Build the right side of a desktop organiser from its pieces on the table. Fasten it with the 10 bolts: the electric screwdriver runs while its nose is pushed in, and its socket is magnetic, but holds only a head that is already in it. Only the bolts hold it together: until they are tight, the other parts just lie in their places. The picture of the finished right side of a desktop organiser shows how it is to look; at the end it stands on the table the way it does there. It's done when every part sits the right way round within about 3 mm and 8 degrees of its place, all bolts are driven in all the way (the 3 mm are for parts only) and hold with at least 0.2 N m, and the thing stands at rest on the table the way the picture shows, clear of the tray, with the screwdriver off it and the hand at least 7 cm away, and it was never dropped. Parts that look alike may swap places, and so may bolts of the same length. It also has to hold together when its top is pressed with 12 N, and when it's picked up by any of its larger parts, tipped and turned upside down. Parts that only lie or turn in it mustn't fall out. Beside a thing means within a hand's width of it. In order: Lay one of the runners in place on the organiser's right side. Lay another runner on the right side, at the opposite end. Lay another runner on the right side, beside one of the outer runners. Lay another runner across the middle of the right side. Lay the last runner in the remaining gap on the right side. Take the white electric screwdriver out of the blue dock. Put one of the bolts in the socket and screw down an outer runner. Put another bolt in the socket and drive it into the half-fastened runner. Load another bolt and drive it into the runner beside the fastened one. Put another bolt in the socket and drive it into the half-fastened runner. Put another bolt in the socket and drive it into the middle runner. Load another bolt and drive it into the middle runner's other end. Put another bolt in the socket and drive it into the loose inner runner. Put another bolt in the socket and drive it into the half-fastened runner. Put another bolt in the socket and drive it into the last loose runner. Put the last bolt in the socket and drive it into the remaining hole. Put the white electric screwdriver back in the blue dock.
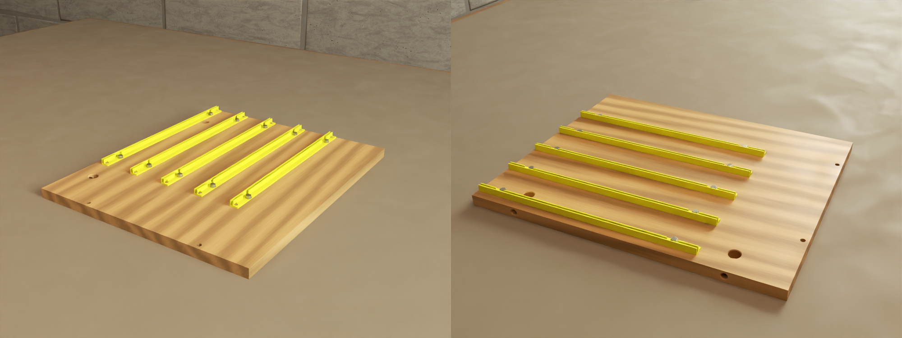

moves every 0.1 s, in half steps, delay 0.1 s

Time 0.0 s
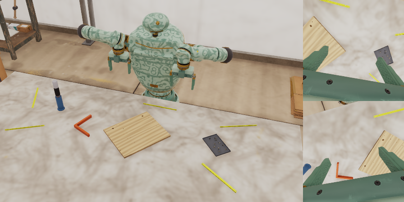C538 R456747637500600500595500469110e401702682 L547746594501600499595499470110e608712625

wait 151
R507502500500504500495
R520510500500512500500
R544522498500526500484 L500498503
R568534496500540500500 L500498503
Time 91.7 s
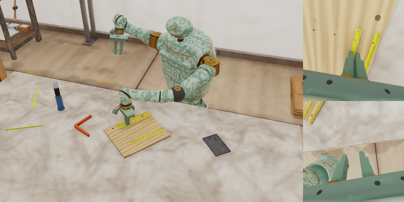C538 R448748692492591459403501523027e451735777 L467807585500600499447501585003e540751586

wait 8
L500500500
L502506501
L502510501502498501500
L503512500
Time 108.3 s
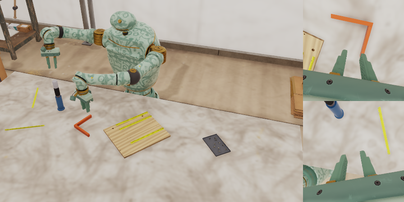C538 R339765672502597475400500492031e336737756 L407785591500600500426500567029e476738610

R434550445516496502500
R432550444515496504500
R432550444515496504500
R435548444515496504500
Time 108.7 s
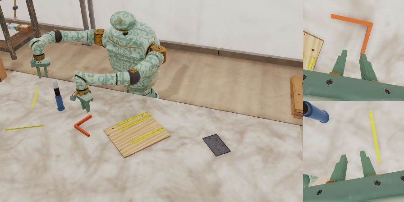C538 R325775660502599486401501490031e335737740 L407785591500600500426500567029e476738610

R436548445515496504500
R437546448515498504500
R447538458512498504500
R463526470508498503500
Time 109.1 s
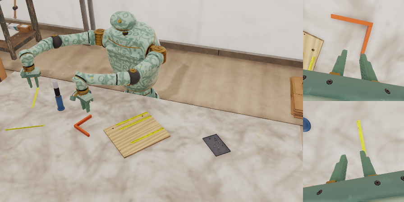C538 R311786648502600499401501487031e341738714 L407785591500600500426500567029e476738610

R479514482
R490504493
hold
hold
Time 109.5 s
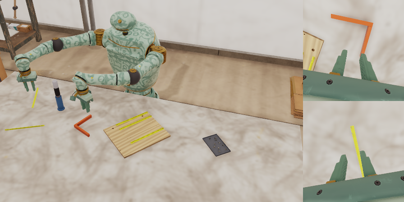C538 R308788646501600500401501487031e343738709 L407785591500600500426500567029e476738610

hold
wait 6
R500506500
R497518500
R496536499
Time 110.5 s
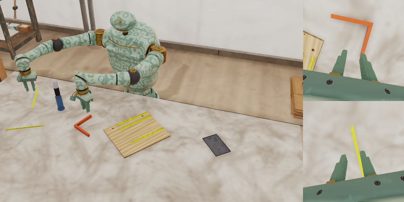C538 R308789646501600500401501487031e343739709 L407785591500600500426500567029e476738610

R494550501502500501497
R494560501502500501507
R494560501499500502492
R497558500
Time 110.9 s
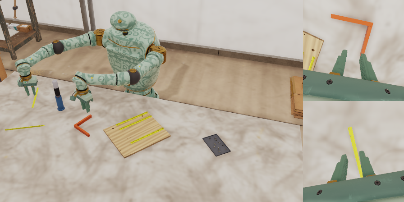C538 R306800646500600501401500487028e344745707 L407785591500600500426500567029e476738610

R500556500500500500497
R500548500
R500534500
R500518503
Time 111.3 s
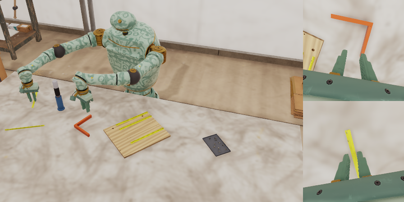C538 R306812646500600501401501487018e346750706 L407785591500600500426500567029e476738610

R502510501
R502504501
hold
hold
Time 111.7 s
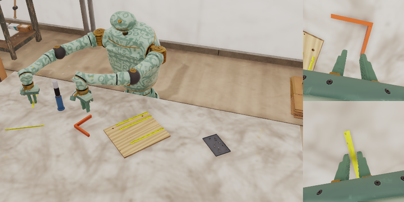C538 R306814646500600501401500487018e346751706 L407785591500600500426500567029e476738610

R499498502499500502493
hold
R502498501500500500496
R502498501
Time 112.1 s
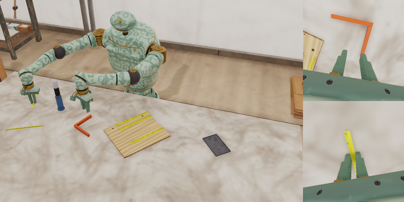C538 R306814646500600501401500487011e345751706 L407785591500600500426500567029e476738610

R500498500500500500497
hold
hold
R502498501
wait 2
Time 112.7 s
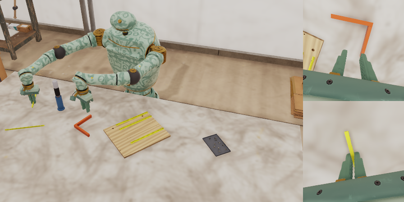C538 R306814646500600501401500487007e346751706 L407785591500600500426500567029e476738610

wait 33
R502486501 L502496504502500501500
R502468501 L501492508505498504500
R502444501 L502488511510498507500
R502428501500498500500 L502484517514496508500
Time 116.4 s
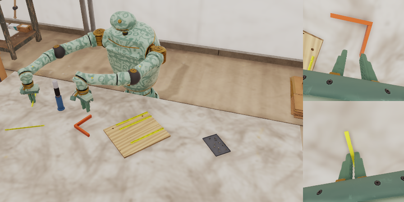C538 R306811646500600501401500487006e345750707 L407785592499600502425498567029e477738610

R506420502500496497500 L503478522519494512500
R516422502498490496500 L502472527522494514500
R543436502496476492500 L503468532528494516500
R572454507495458486500 L505464536531494518500
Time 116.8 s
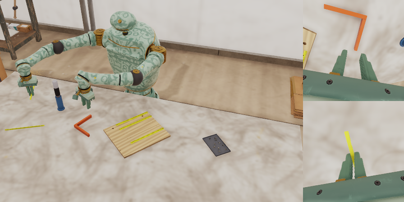C538 R308794646501600499402501481006e342740711 L407780597490598516424482562029e482738607

R594468511490446483500 L505462536531492518500
R608474513487438480500 L505462536532492517500
R612476514484436478500 L504462538532492517500
R612478514481436478500 L504460538532494517500
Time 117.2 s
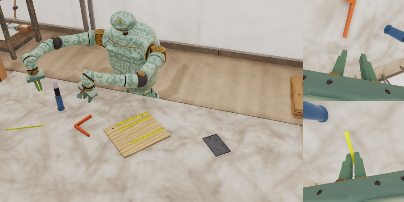C538 R325788647512599496414508449006e339739719 L408773603478591534424462553029e488740605

R615478514480436480500 L504460535534494515500
R615476514476436482500 L504460535534494515500
R615474514473438482500 L505466534531494516500
R615476514472440481500 L503468532528496513500
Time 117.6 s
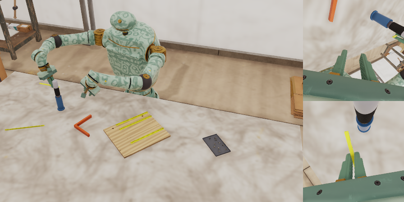C538 R348783650528596490447507415006e337741727 L409765611466578553428442538029e494743603

R615474514470440483500 L500476530523496510500
R615474514466440485500 L497484528518498509500
R615474514464442485500 L495494524512498507500
R613476512461444486500 L494502521508498503500
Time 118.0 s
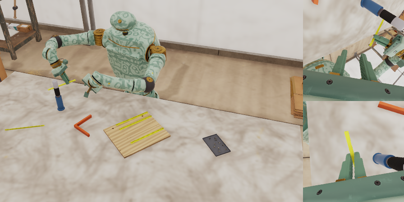C538 R375778653544588485493487401006e336745731 L409760617458564565432431524029e498748602

R613478512458446486500 L492508517
R615476514458446486500 L494510515e499502502
R613474512457448488500 L493508512
R604474511457454488500 L496506509
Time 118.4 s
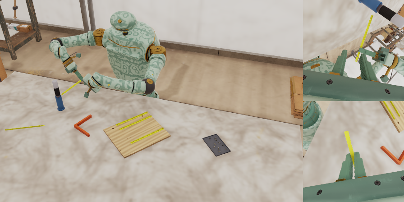C538 R395774655557580481524462411006e337749730 L407762620457562566432430522029e498749602

R581482508464466491500 L495506506
R554488505476476495500 L496504505
R528492503488488496500
hold
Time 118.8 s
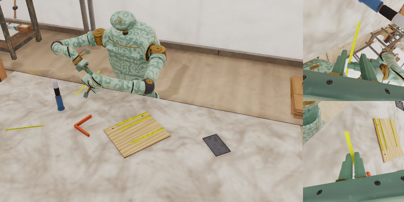C538 R412770657566572478542441431006e338753727 L406763622457562566433430522029e497750602

hold
hold
hold
hold
hold
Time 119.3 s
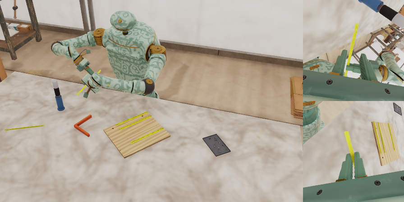C538 R413769657567571478543439433006e338753727 L406763622457562566433430522029e497750602

L499502504
L493508510500502500500
L484516518501502498500
L476526529500502497500
L472532534500502497497
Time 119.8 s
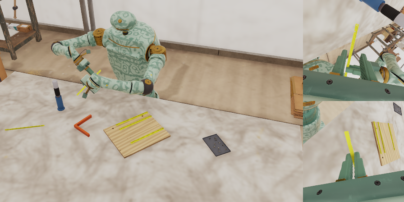C538 R413769657567571478543439433006e338753727 L403766625459562566432430523029e494752603

L470536537500502497507
L471536536500500497493
L474534538
L481530536
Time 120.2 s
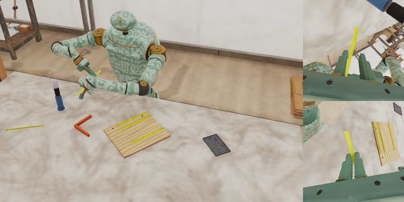C538 R413769657567571478543439433006e338753727 L397773632460563567431432523019e489755605

L485522526500500500496
L490514517
L494508511
L500504507
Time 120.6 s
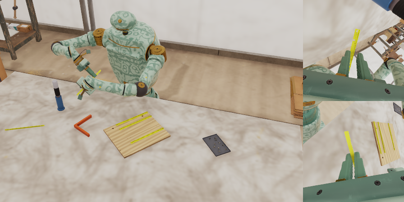C538 R413769657567571478543439433006e338753727 L394778637460563567431432523015e487758607

hold
hold
L500498500
L500498500500500500494
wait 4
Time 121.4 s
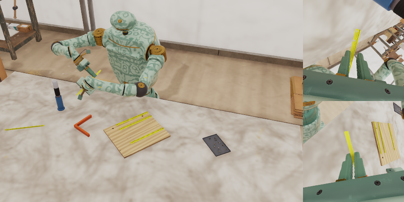C538 R413769657567571478543439433006e338753727 L394778637460563567431432523015e487759607

hold
L502498501500500500497
hold
L502498501500500500497
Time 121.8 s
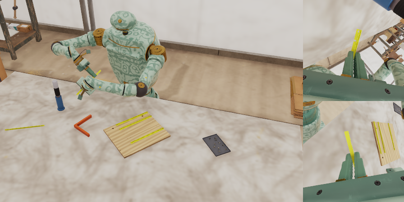C538 R413769657567571478543439433007e338753727 L394778637460563567431432523003e487759607

hold
hold
L502500501500500500504
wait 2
L499498502
Le501494496
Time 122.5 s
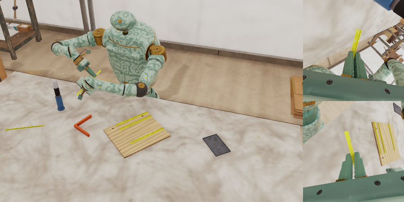C538 R413769657567571478543439433006e338753726 L394778637460563567431432523003e487759607

hold
hold
L502498501
hold
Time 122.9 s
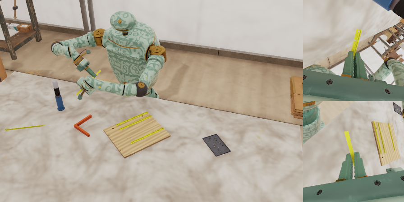C538 R413769657567571478543439433006e338754726 L394778637460563567431432524003e487758607

hold
R501500498500500500520
hold
hold
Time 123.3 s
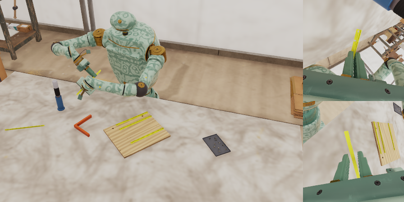C538 R413770657567571478543439433027e338754726 L394778637460563567431432523003e487758607

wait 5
R495492504
R484478508
R466460515
R447442520 L506500499
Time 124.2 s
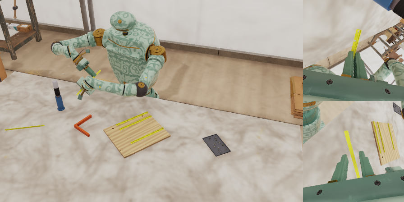C538 R411767658567571478543439433026e337752729 L394778637460563567431432523003e487758607

R435434524500502500500 L518504489494502501500
R432436527503506502500 L543510470486504499500
R433446532510518507500 L564516451478508496500
R433466540519538514500 L578518439475510494500
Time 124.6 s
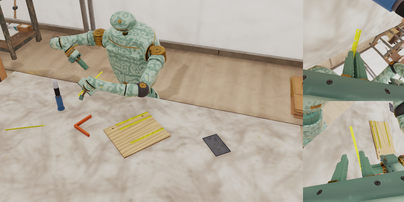C538 R399755662566571477541440432026e336746735 L398779634461566564431433527003e490758605

R430484547526556519500 L584520435472512491500
R429494554527566520500 L586520435470512493500e561476486
R427494558523570520500 L588522433470512493500
R427492558518572519500 L588522433472512491500
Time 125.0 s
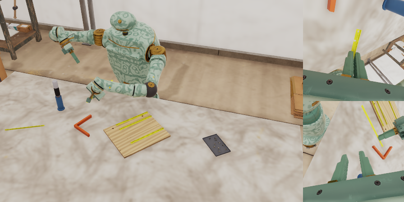C538 R383750673544584467514458411026e336738753 L417784619469580551431444547003e506754601

R428492556515574516500 L588524433473512490500
R425494556511576516500 L586522432473514490500
R433494552505568514500 L588520433472514491500
R448494543502554511500 L588518433473514490500
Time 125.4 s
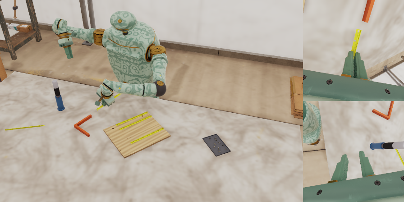C538 R367749684515590459470465411026e339736768 L435789605478591536433459562003e518752601

R464494528501538508500 L588518433474514488500
R483498512 L587520430474514488500
L587520430472514487500
L586518432472514487500
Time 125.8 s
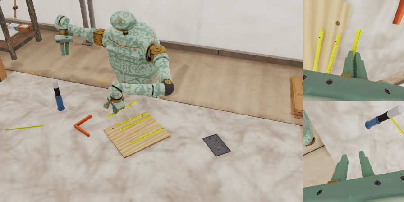C538 R361748689502591458453464420026e341735772 L451793592487597522437475573003e527751601

R499500502500500500500 L584518435475514486500
L581522438477514488500
R502498501 L564528451483510490500
L539540472489506494500e520512507
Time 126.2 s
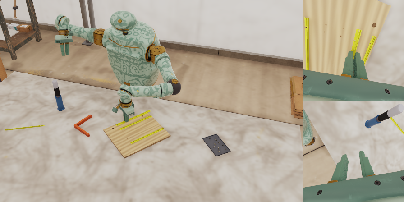C538 R361748689502591458453464420026e341735772 L470798577498600503444496583003e538753604

L514544488494502498500
L504538498
L500524500
L500512500
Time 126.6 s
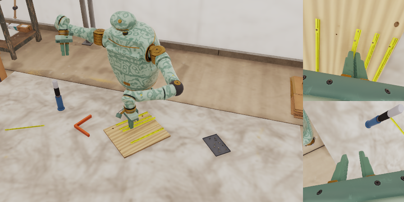C538 R361748689502591458453464420026e341736772 L473805575500600500446500584003e539755605

hold
hold
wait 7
L500500503
L502504504
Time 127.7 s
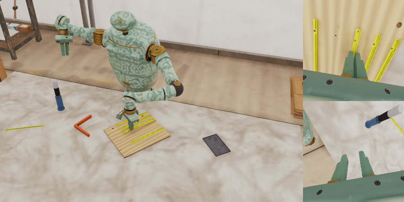C538 R361748689502591458453464420026e341736772 L473807574500600500446500584003e539756605

L502510504
L502512504501500498500
L500512503
L500508503
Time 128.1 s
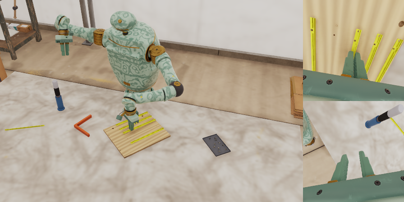C538 R361748689502591458453464420026e341736772 L473809575500600500446500584003e539757605

L502506501
hold
hold
hold
hold
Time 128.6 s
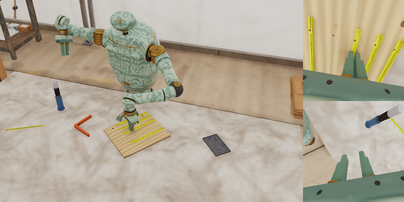C538 R361748689502591458453464420026e341736772 L473810575501600501446500584003e539757605

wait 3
L502500501499500502514
L502500501499500502510
hold
hold
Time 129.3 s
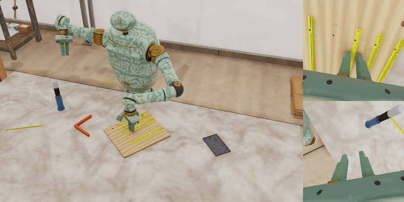C538 R361748689502591458453464420026e341736772 L474810575500600500446500584013e540758606

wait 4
L500498500500500500505
L500488500
L499474502500500500505
L499452502
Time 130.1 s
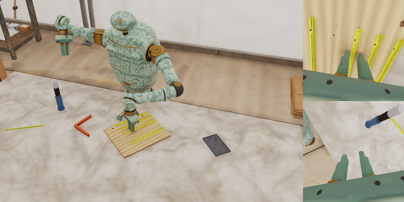C538 R361748689502591458453464420026e341736772 L473809575500600500446500584023e539757605

L499432502500500500507
L502420501
L502418501
L502428501
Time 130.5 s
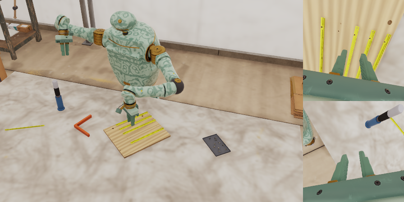C538 R361748689502591458453464420026e341736772 L473793575500600500445500584030e539749604

L500444500
L500468500
L502488501
L502498501
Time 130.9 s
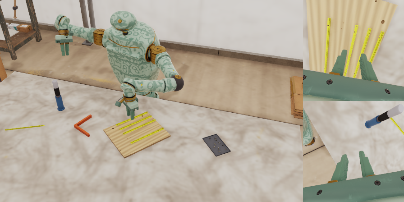C538 R361748689502591458453464420026e341736772 L473785575500600500445500584030e539745604

hold
hold
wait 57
B501495506
B502484520
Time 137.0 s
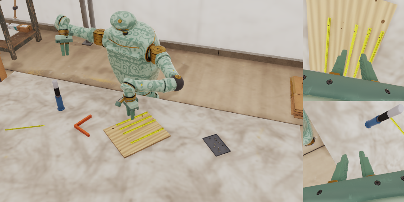C538 R361748689502591458453464419026e341736772 L474785575500600500445500584030e539745604

B505470538
B508458553
B509451561
B509451561
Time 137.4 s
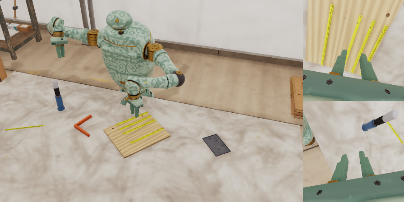C538 R355748680507591459463464414026e327736762 L480785581500600500436500577030e541745614

B508456554
B506467541
B503482523
B500489513
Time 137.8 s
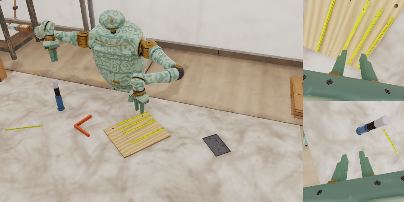C538 R348749669513591460476464410026e307736743 L486785588500600500425500567030e542745633

B498483520
B497471536
B497460549
B496453557
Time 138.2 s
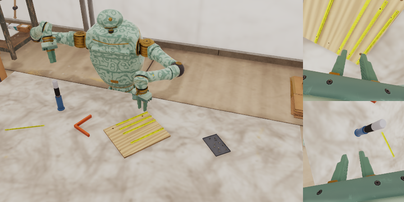C538 R346748665515591461482464408026e301736738 L490785595500600500421500561030e542745641

B496452558
B496456554
R500500500 B497466542
B498479526
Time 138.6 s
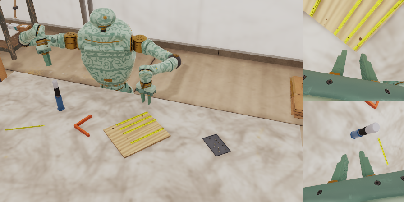C538 R342748655522591464498464407026e285736717 L496785611500600500411500546030e540745667

hold
hold
hold
hold
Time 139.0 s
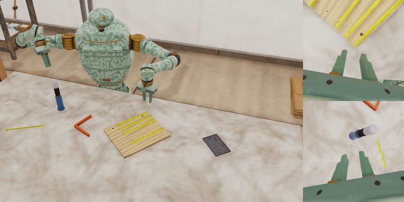C538 R343748654523591465500464407026e283736715 L497785612500600500411500545030e539745670

hold
hold
hold
hold
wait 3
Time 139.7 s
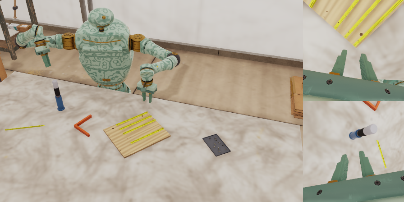C538 R342748654523591465500464407026e283736715 L497785612500600500411500545030e539745670

R497506490502500501500
R494514478503498502500
R490528457506498505500
R485540436510496507505
